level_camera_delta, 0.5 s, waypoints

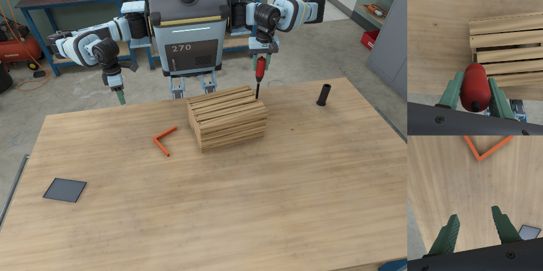R -367 664 857, 0 100 0, 30 0 -95, 52. L 209 606 951, 0 100 -1, -100 0 1, 37. Base. Camera 931, -3 73 69, 100 4 0

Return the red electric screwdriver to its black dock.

R500500500500500500500 L500503500500500500490 B500500500
